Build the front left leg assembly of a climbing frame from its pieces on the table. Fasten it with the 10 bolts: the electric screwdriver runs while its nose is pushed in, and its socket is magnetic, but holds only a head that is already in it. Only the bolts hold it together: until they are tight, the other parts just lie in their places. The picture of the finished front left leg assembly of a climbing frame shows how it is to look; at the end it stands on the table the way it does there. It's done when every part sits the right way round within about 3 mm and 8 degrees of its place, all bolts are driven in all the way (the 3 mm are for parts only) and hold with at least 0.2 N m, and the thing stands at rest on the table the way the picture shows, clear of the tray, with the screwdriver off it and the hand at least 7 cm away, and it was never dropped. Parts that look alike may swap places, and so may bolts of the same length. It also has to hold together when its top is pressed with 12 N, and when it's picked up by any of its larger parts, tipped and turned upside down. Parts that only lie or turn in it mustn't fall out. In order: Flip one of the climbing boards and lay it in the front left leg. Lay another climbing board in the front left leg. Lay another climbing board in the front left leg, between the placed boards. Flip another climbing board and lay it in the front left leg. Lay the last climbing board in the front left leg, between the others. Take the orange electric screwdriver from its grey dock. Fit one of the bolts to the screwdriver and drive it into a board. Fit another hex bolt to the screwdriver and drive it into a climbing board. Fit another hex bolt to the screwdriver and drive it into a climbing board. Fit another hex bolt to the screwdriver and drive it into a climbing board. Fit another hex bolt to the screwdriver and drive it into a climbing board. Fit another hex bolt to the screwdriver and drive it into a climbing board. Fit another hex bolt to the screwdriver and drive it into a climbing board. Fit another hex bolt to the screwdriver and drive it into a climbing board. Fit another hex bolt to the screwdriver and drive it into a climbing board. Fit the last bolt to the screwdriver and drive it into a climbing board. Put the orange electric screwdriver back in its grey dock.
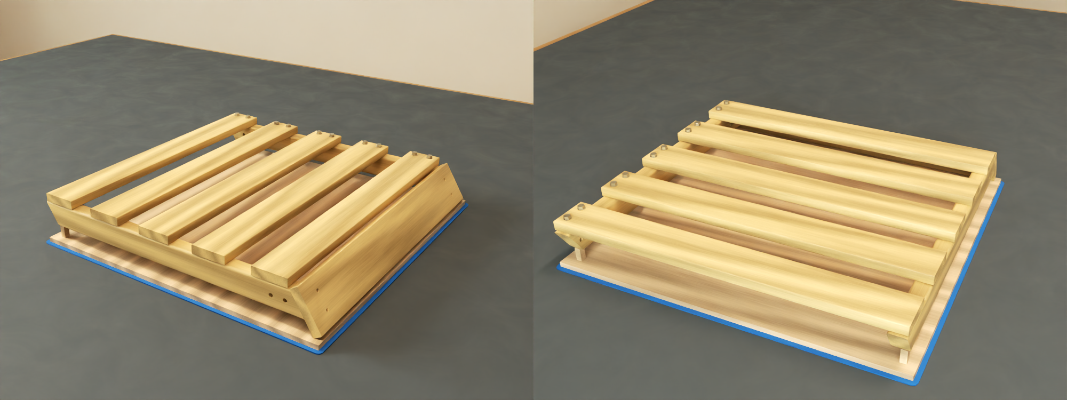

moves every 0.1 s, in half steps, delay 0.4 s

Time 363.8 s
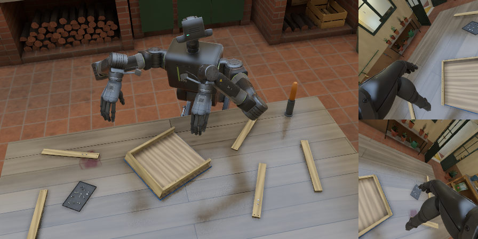C543 R419765551500600498467498406096t515488623i521606624m504606625r487607622l472604602e394765629 L512773532501600503536497593096t515512623i521394624m504394625r487393622l472396602e576777562

R501498502 L501498502
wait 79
R501494504 L501494504
R501482504e501482507 L501482504
R502466506498500501500e503462513 L502468506498500501500e498476510
R502452506e507444518 L502454506e496462514
R503444507e508436519 L502446506e495454517
R501442504e509430518 L501442504e491448517
R500436500e512424518 L500434500e492442519
R500432500e513420516 L500432500e491438520
R500428500e513418516 L500430500e491436520
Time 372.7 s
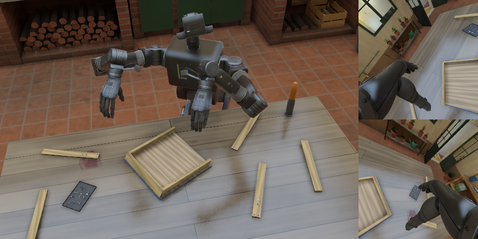C543 R419759552499600497467497406096t515488623i521606624m504606625r487607622l472604602e394757631 L513767533501600502536498593096t515512623i521394624m504394625r487393622l472396602e576772563

R500428500e510420512 L501430502e489436522
R500434500e508424509 L500434500e491440520
R500442500e503432507 L500442500e489448519
R502452499e500442503 L500452500e487458516
R502462499e497454500 L500462500e487470513
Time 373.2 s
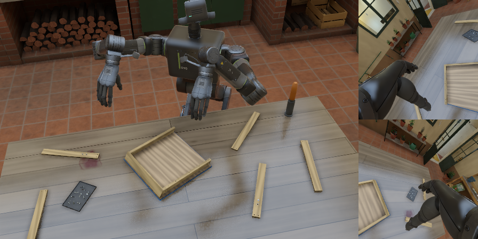C543 R419742552499600498467497405096t515488623i521606624m504606625r487607622l472604602e398737636 L513750533501600502536498593096t515512623i521394624m504394625r487393622l472396602e574756567

R500474500e494468499 L500474500
Re493482498 L501488502500500500500e491492508
R501496502 L501496502
hold
R500500503502500499500
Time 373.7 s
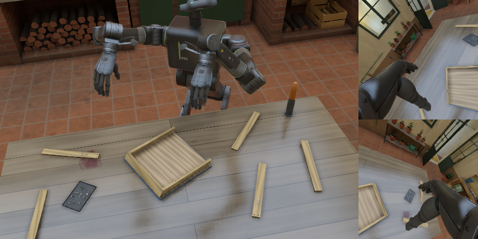C543 R419728551499600497467497405096t515488623i521606624m504606625r487607622l472604602e401721638 L512736532501600502536498593096t515512623i521394624m504394625r487393622l472396602e571744569

hold
R503494503
hold
R506498501499500498500
R515506496498500491500
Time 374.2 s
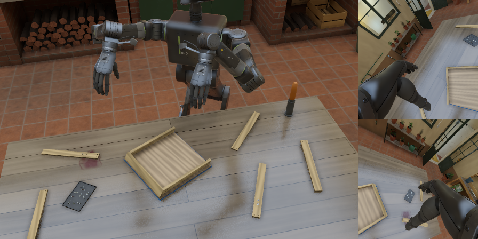C543 R419728551499600498467498406096t515488623i521606624m504606625r487607622l472604602e400719638 L512735532501600503536497593096t515512623i521394624m504394625r487393622l472396602e571743570

R531514491496498483500
R546520487493498472500
R559524484493498462500
R572528484494500451500e493536495
R586526485495500440500
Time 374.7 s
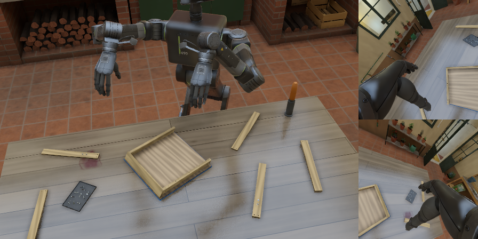C543 R421729550504600497467499405096t515488623i521606624m504606625r487607622l472604602e400720638 L512735532501600502536497593096t515512623i521394624m504394625r487393622l472396602e570743570

R595520488497504428500
R601512491501506415500e492562496
R600500497508508404500
R591484502515512393500e493572503
R578474504523514384500
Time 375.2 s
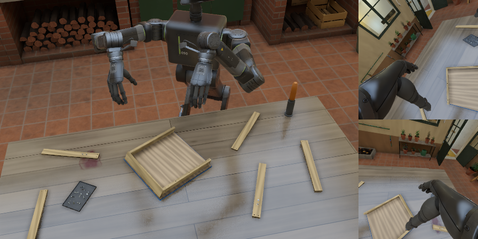C543 R439736545544590492469507405096t515488623i521606624m504606625r487607622l472604602e399728636 L512735532501600502536497593096t515512623i521394624m504394625r487393622l472396602e570743570

R553456506532516377500
R525446506541516369500e495588517
R491446502552516363500
R453454496560514357500
R417470489565512353500
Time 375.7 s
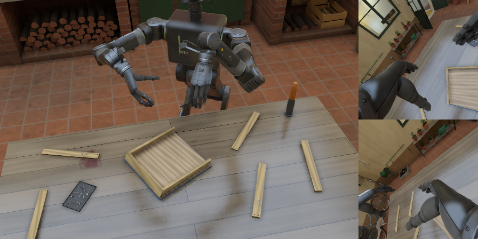C543 R464735545597522490482542411096t515488623i521606624m504606625r487607622l472604602e397746636 L512735532501600502536497593096t515512623i521394624m504394625r487393622l472396602e571743570

R385500484571510348500
R364536484573508344500
R355574485573506344500
R354608491570506344500
R369630500565506348500
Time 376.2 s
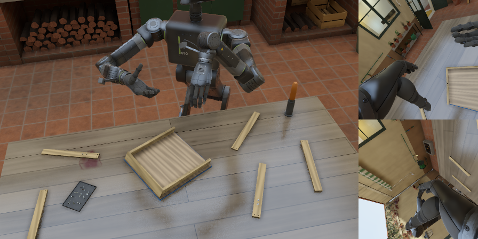C543 R457722544554425461547565441096t515488623i521606624m504606625r487607622l472604602e397769642 L512735532501600502536497593096t515512623i521394624m504394625r487393622l472396602e570743570

R398640510556504355500e523564554
R427638518548506362500
R448634524541508369500e523544541
R464630532538512375500e520538538
R471628544536518379500e520536538
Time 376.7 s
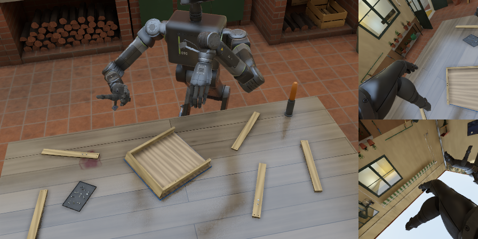C543 R420743541456462418590488457096t515488623i521606624m504606625r487607622l472604602e399790658 L512735532501600502536497593096t515512623i521394624m504394625r487393622l472396602e570743570

R478618556534524388500
R480604567536528407500
R482584573535526428500
R485566574532522451500e509516537
R486554575532520464500e511516532
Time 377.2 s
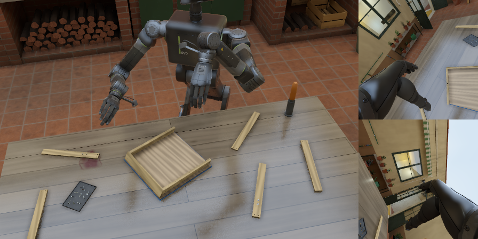C543 R405779548455549425531430435096t515488623i521606624m504606625r487607622l472604602e404801669 L512735532501600502536497593096t515512623i521394624m504394625r487393622l472396602e570743570

R492542573530514473500e510512528
R495534568527510479500e508510527
R498528561525508483500
R501522553522506485500e505504516
R502516544517504489500
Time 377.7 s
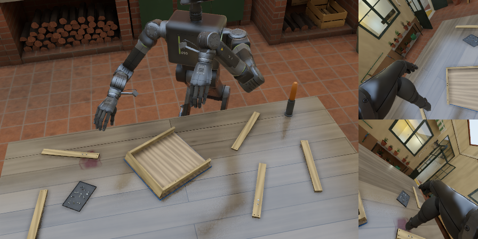C543 R400800567479586453480449416096t515488623i521606624m504606625r487607622l472604602e408807679 L512735532501600502536497593096t515512623i521394624m504394625r487393622l472396602e570743570

R503512536514502492500e506506511
R502506524509502495500
R503500513
R502498506503500500500
R501498502
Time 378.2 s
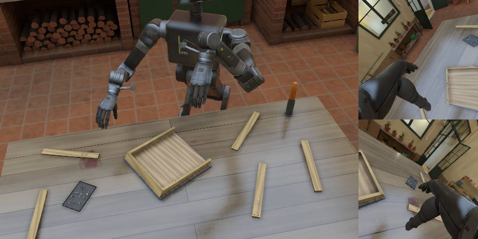C543 R400808581490595470470468410096t515488623i521606624m504606625r487607622l472604602e410809685 L512735532501600502536497593096t515512623i521394624m504394625r487393622l472396602e570743570

hold
hold
hold
hold
hold
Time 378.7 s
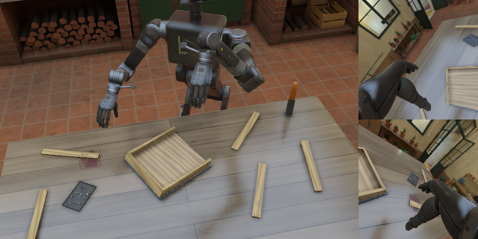C543 R400809583491596473469472409096t515488623i521606624m504606625r487607622l472604602e410809686 L512735532501600502536497593096t515512623i521394624m504394625r487393622l472396602e570743570

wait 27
B501496504
B505487512
B509476524
B513466534
B517457543
B520449550
B523444556
B525441560
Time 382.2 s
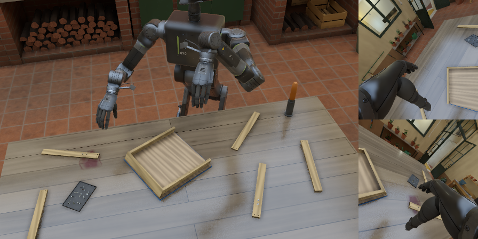C543 R399808579491596473472472408096t515488623i521606624m504606625r487607622l472604602e405809682 L514735532500600502533498594096t515512623i521394624m504394625r487393622l472396602e569743572

B526438563
B526439563
B525441560
B523445556
B519451549
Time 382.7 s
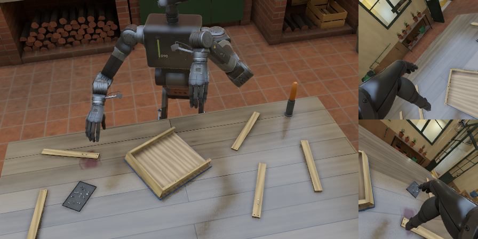C543 R389808558497596472489472405096t515488623i521606624m504606625r487607622l472604602e377809659 L510735532500600502515498599096t515512623i521394624m504394625r487393622l472396602e558743581

B516458542
B513467533
L505498506500500500500 B509477523
B505488513
hold
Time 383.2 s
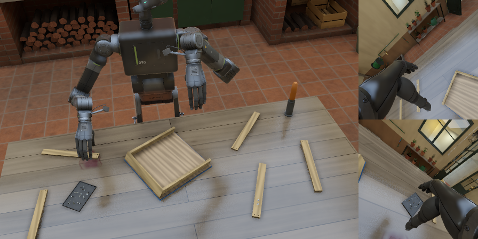C543 R384809530503596472509472404096t515488623i521606624m504606625r487607622l472604602e351809628 L507735530500600503495497600096t515512623i521394624m504394625r487393622l472396602e545743589

hold
hold
hold
hold
hold
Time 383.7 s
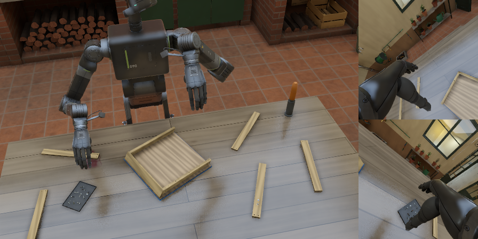C543 R384809520505596473516472405096t515488623i521606624m504606625r487607622l472604602e344809615 L507735529500600503487497599096t515512623i521394624m504394625r487393622l472396602e540743591

hold
hold
hold
hold
hold
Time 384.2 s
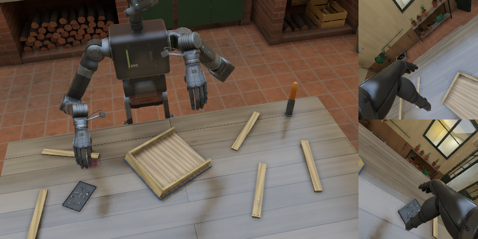C543 R384809520505596473516472405096t515488623i521606624m504606625r487607622l472604602e344809615 L507735530500600503487497599096t515512623i521394624m504394625r487393622l472396602e540743591

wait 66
Ri499500500m500491500r500498500
Ri497500500m500470494r500475500l501490505
Ri495500500m501448474r501445484l504460505
Ri495500500m502450454r502441459l507438483
Rm502471458r502463446l506449456
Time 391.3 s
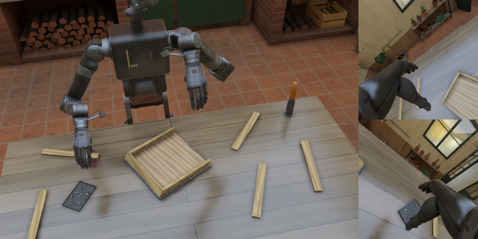C543 R384809521505596472516472405096t515488623i521606624m504606625r487607622l472604602e344809615 L507735530500600503487497599096t515512623i521394624m504394625r487393622l472396602e540743591

Rr501488463l503477457
Rr501499485l500498474
Rm500499498r500501497l500500494
Rm500500499r500500498l501500498
Rl501500498 Lm500503500
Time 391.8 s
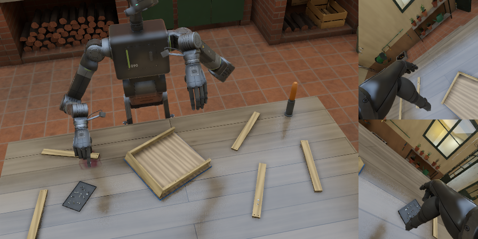C543 R384809521505596472516472405072t515488623i515605624m506544579r489540574l479538575e344809615 L507735530500600503487497599096t515512623i521394624m504394625r487393622l472396602e540743591

Rl501500498 Li498500500m500520498r500513502l500503502
Rl500500499 Li496500500m500547483r501546492l502524507
Li495500500m502555459r502561468l506556494
Rl500501499 Lm502538454r502549450l507560465
Li498500500m502515468r502521458l504537454
Ll501508467
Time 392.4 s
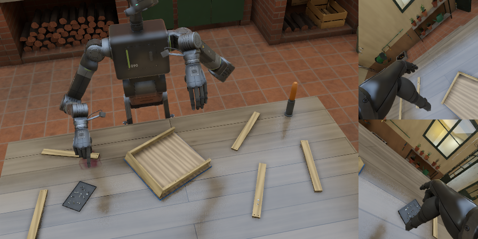C543 R384809521505596472516472405072t515488623i515605624m506544575r490540566l479538560e344809615 L507735530500600503487497599096t515512623i521394624m504400625r487396622l472396603e540743591

Ll500499486
Lm500500499r500499495l501499495
hold
R496500508t500505502i500489502
R488506517503504500500t500511502i500483500
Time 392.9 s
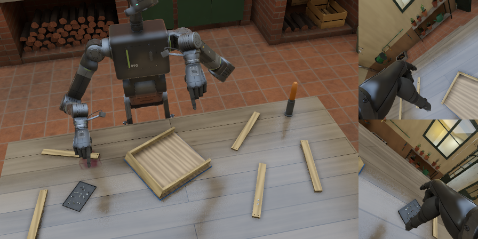C543 R384809521505596472516472405072t515488623i515605624m506544575r490540566l479539559e344809615 L507735530500600503487497599072t515512623i516395624m506457575r490461571l478462565e540743591

R475516536507508499500t500511501i500484496
R460526555509510498500t500511500i500488489
R448536572512512498500t500509495i501490484
R441538580513516500500t500510489i500497492
R440540582513516500500t500511483i500497493
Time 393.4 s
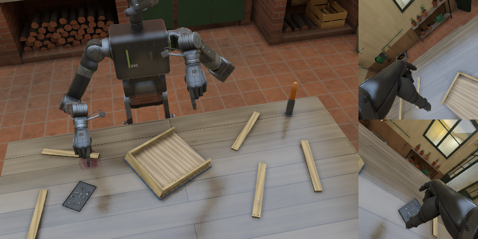C543 R383809522505596473515473405061t515493624i515594625m506544575r490540566l479539559e343809617 L507735530500600503487497599072t515512623i515394624m506457574r490460567l479461560e540743591

R439542580514516502500t501512495i501494498m500500499r500500499
R439542580514516502500t500515500i502485493m500500497r500500497l500500498
R439542580514516502500t501518500i503483493l501500497
R440542579514516502500t500496494i499506500m500500501r500500501l500500501
R442540575514516502500l500500502
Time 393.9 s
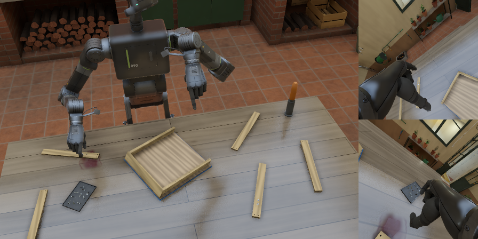C543 R370819540503598482504482402036t516511614i515580610m506544575r490540566l479539559e337809636 L507735530500600503487497599072t515512623i515394624m506457574r490460567l479461560e540743591

R450534563511514501500
R467524545507510502500
R483512527t500499499
R493504511503502500500
hold
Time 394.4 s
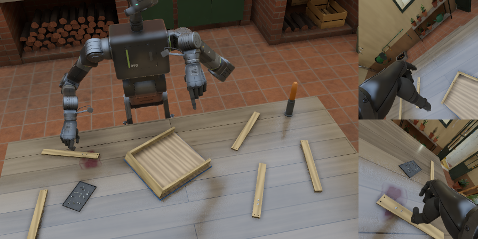C543 R354830560501600494490494401024t516520609i516574607m506544574r490540565l478539559e335805660 L507735530500600503487497599072t515512623i515394624m506457574r490460567l479461560e540743591

R502498499501500502500
hold
hold
hold
hold
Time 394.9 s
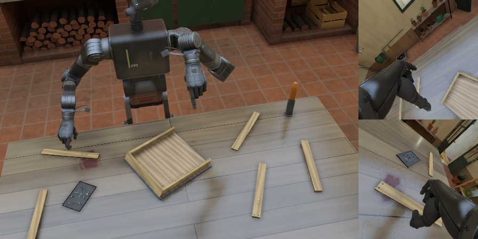C543 R349834567500600497485497401031t516516607i516578607m506544574r490540566l478539559e336803667 L507735530500600503487497599072t515512623i515394624m506457574r490460567l479461560e540743591

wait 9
R500500500
R502508499
R502520496
R502536490500498500500
R504550489
R504556489500498500500
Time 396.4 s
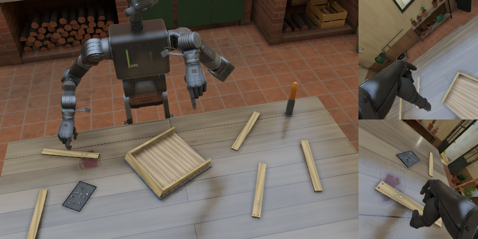C543 R349834567500600497485497401031t516516607i516578607m506544574r490540566l478539559e336803667 L507735530500600503487497599072t515512623i515394624m506457574r490460567l479461560e540743591

R502554490500498500500
R502546493
R499536496
R499524498
R500516500
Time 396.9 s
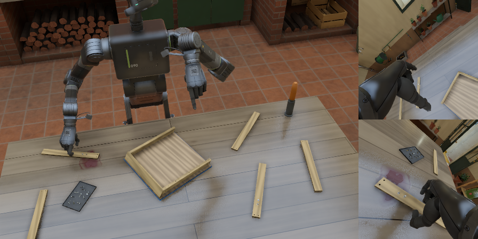C543 R349845565500600498486498401031t516516607i516578607m506544574r490540566l478539559e338806666 L507735530500600503487497599072t515512623i515394624m506457574r490460567l479461560e540743591

hold
hold
hold
Rt500502500i500498501
Rt501508500i501492501
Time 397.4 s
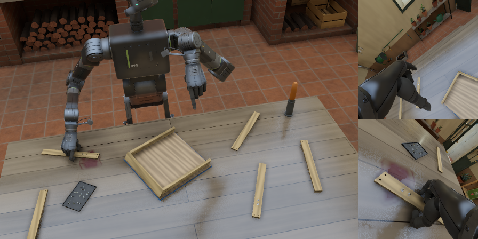C543 R349852564500600498487498401031t516516607i516578607m506544574r490540566l478539559e341808666 L507735530500600503487497599072t515512623i515394624m506457574r490460567l479461560e540743591

Rt501512499i501488500
Rt502511499i502489500
Rt500503498i500497498m500500499r500500499l501500499
Rt500508497i501492496m500500497r500500497l501500497
Rt501514494i502487493
Rm500500497r500500497l501500497
Rt502517494i503484493m500500497r500500497l501500498
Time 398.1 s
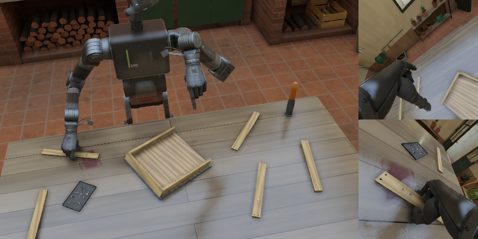C543 R349853563500600497487497401018t517524607i517570608m506544574r490540566l478539559e341808666 L507735530500600503487497599072t515512623i515394624m506457574r490460567l479461560e540743591

Rm500500497l500500498
Ri503484494m500500497r500500497l500500498
Rm500500497l500500498
Rm500500497r500501497l500501498
Rm500500497l500501498 Lt500498500i500501500
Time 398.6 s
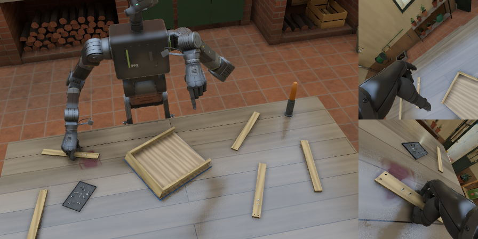C543 R349853564500600498487498401018t517524606i517570607m506544570r490540562l479539556e341808666 L507735530500600503487497599072t515512623i515394624m506457574r490460567l479461560e540743591

R501490502m500500497 L498506504499494506500t500493502i500507502
R503476500m500501498r500501499l500501499 L495516509498486514500t500488501i500511501e515512509
R502448499i502484493m500501498l500501499 L488532517498474527500t500487500i500515498e530516522
R501424502r500501499 L482546525497462538500t500489496i500512494e543520532
R503406500500498500500r500501499 L477558532502454547500t500491492i500511487e548526538
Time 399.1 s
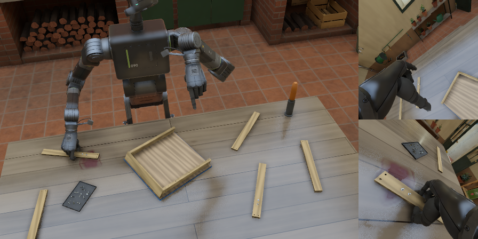C543 R349853564500600498487498401018t517524606i518570607m506544565r490540558l478540552e341808666 L507735530500600503487497599071t515512623i515395624m506457574r490460567l479461560e540743591

R508406501502496499500r499502499 L475568536506452552500t500488484i500509485e548530541
R524408498501488492500 L470564537511452555500t501487494i500504501m500500499r500500499l500500499e547522547
R543424499503478482500t501517493 L469568538515454557500t500484496i501513497m500500497r500500497l500500497e542526546
R566442499502466470500 L470570537519456556500t501480494i503521490
R584456499500456462500 L471570534522460557500t501480491i504523484m500500497r500500497l501500497
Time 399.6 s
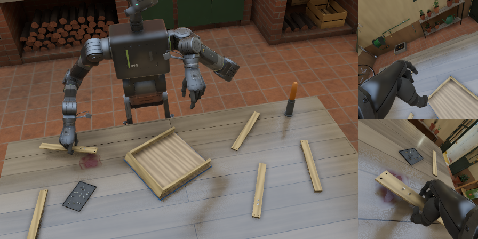C543 R349839564500600498487498401018t517524607i517570607m506545562r490542556l478541551e336805665 L502745535474597498464492593043t515494621i516416619m506457574r490460567l479461560e548748596

R596462498497450454500 L471568531526462558500t500509496i499492498m500500502r500500502l500500502
R599464495492448452500e499510470 L471570531529464559500t499518500i497482504m500500502r500500502l500500502e514568543
R599464495490450452500 L469572532533470558500t499517501
R599462495484452451500 L469572535536474558500m500500501l500500501
R599462495480454449500 L469570535536478558500r500500501
